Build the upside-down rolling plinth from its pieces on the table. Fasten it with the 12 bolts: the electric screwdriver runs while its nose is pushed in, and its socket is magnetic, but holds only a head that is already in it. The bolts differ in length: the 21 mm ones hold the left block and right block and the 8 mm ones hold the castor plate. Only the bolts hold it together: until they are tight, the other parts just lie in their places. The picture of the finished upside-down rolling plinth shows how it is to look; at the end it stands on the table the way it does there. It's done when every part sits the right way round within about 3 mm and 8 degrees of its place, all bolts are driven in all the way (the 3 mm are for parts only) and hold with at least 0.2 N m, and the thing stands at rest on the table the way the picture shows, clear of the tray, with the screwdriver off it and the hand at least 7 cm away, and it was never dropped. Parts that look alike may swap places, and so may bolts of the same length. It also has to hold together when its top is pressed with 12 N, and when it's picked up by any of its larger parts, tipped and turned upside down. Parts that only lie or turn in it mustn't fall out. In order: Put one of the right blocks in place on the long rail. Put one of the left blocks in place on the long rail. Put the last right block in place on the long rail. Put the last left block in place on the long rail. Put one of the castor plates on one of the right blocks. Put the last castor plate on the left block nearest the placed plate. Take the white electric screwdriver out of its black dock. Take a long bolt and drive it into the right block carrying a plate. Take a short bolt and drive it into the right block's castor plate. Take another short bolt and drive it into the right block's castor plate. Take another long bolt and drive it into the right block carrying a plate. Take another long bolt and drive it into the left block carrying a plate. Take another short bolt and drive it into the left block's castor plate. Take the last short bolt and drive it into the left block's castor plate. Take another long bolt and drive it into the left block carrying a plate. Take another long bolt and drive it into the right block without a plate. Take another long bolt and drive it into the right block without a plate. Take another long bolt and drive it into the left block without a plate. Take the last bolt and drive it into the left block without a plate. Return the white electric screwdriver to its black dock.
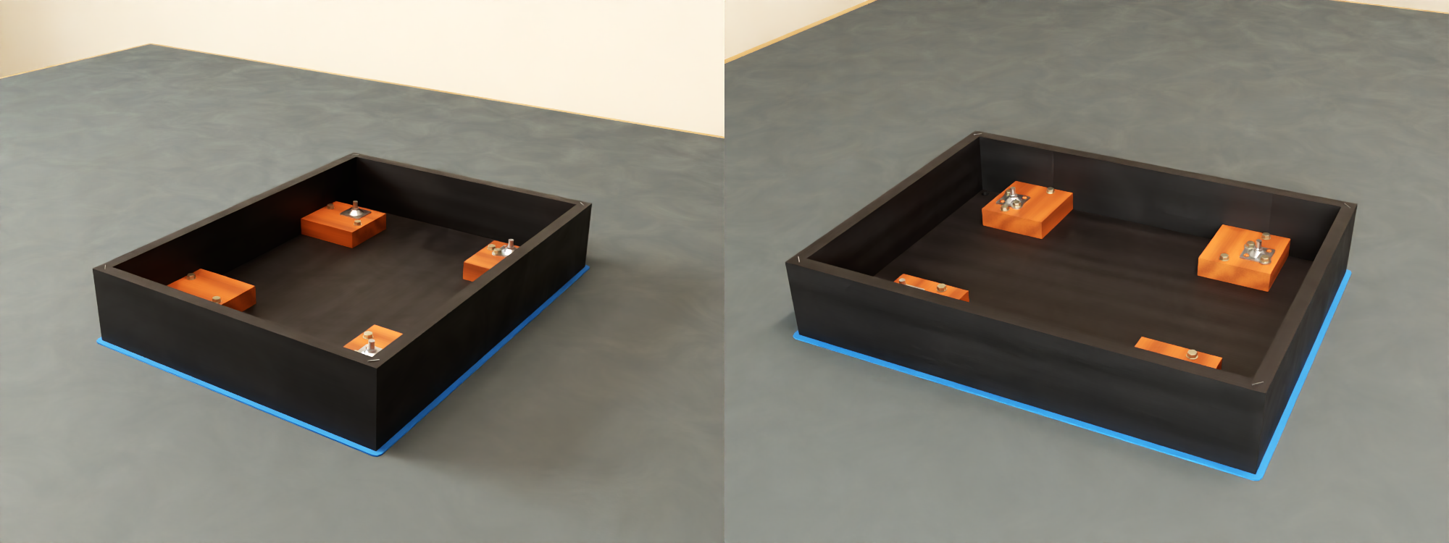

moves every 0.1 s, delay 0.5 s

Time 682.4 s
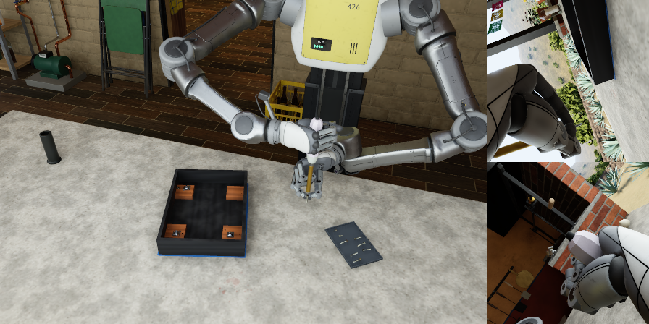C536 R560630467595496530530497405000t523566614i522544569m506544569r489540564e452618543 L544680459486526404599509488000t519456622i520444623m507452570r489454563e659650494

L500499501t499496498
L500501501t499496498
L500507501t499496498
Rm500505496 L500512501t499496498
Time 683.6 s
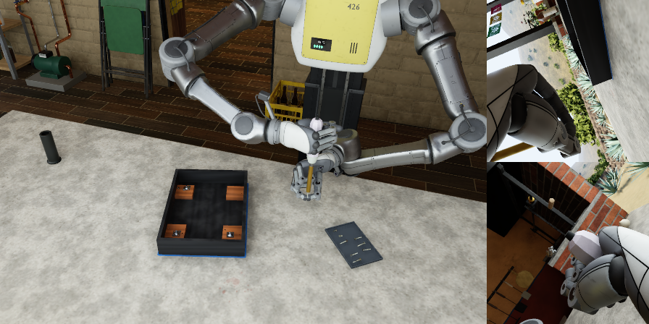C536 R560630467595496530530497405000t523566614i522544569m506544569r489540564e452618543 L544683460487525404599509488000t519455622i520444623m507452570r489454563e659652496

Lt500497499
Lt500497499
Lt500497499
Lt500497499
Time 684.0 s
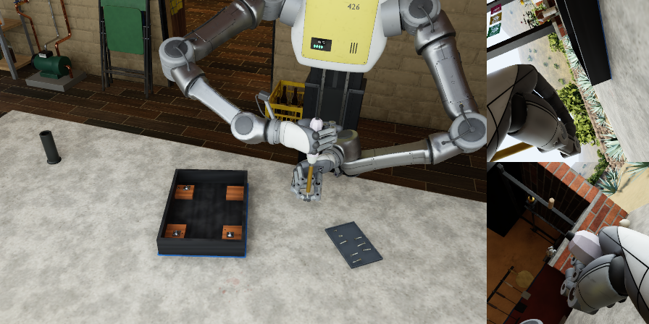C536 R560630467595496530530497405000t523566614i522544569m506544569r489540564e452618543 L544684460487525404599509488000t519455622i520444623m507452570r489454563e659652496

Lt500497499
Lt500497499
Lt500497499
Lt500497499
Rm501505495
Ri500507493
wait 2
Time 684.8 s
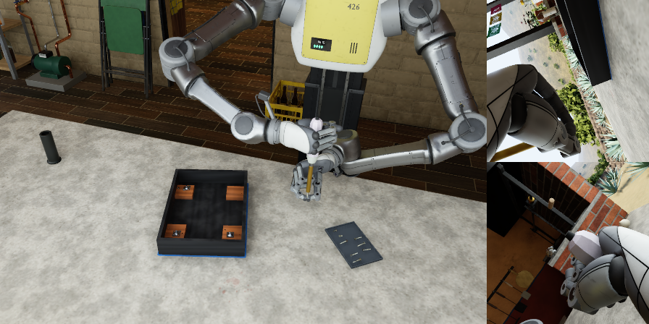C536 R560630467595496530530497405000t523566614i522544569m506544569r489540564e452618543 L544684460487525404599509488000t519455622i520444623m507452570r489454563e659652496

hold
hold
Rm500505496
hold
hold
hold
Rm499505495
hold
hold
Ri501506493
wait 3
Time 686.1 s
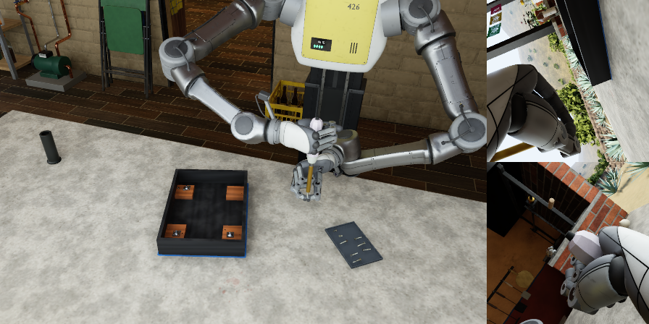C536 R560630467595496530530497405000t523566614i522544569m506544569r489540564e452618543 L544684460487525404599509488000t519455622i520444623m507452570r489454563e659652496

hold
Rm501505496
hold
hold
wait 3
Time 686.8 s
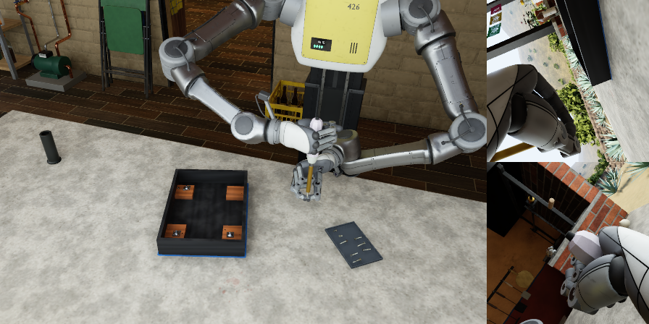C536 R560630467595496530530497405000t523566614i522544569m506544569r489540564e452618543 L544684460487525404599509488000t519455622i520444623m507452570r489454563e659652496

hold
hold
hold
Rm499504495
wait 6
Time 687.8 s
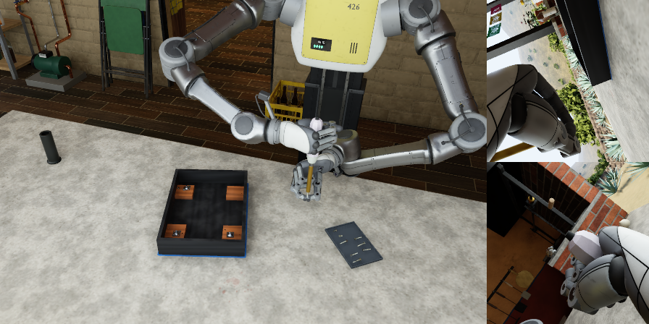C536 R560630467595496530530497405000t523566614i522544569m506543569r489540564e452618543 L544684460487525404599509488000t519455622i520444623m507452570r489454563e659652496

Rm500505496
hold
hold
hold
Rm501505496
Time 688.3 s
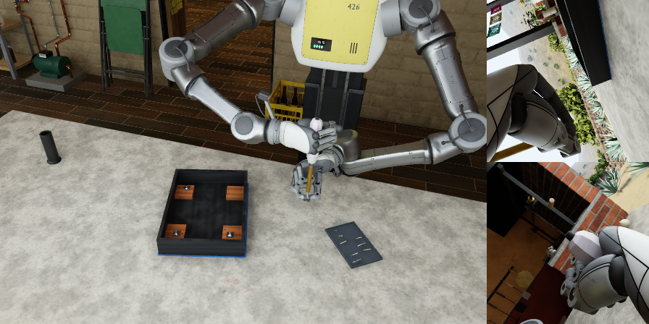C536 R560630467595496530530497405000t523566614i522544569m506544569r489540564e452618543 L544684460487525404599509488000t519455622i520444623m507452570r489454563e659652496

hold
hold
hold
Rm500505495
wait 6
Rm499505495
hold
hold
hold
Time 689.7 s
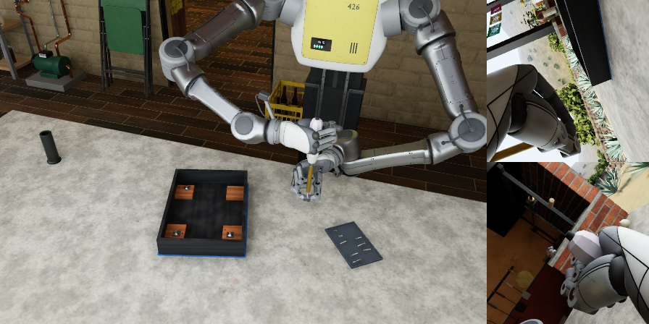C536 R560630467595496530530497405000t523566614i522544569m506544569r489540564e452618543 L544684460487525404599509488000t519455622i520444623m507452570r489454563e659652496

hold
hold
Rm500505496
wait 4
Rm501505495
hold
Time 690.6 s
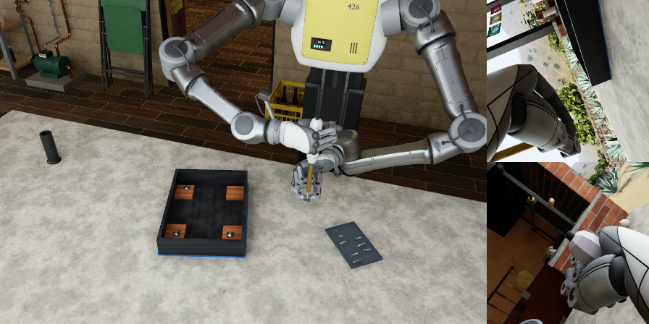C536 R560630467595496530530497405000t523566614i522544569m506544569r489540564e452618543 L544684460487525404599509488000t519455622i520444623m507452570r489454563e659652496

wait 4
Rm500505496
hold
hold
hold
Rm499505495r499507492
hold
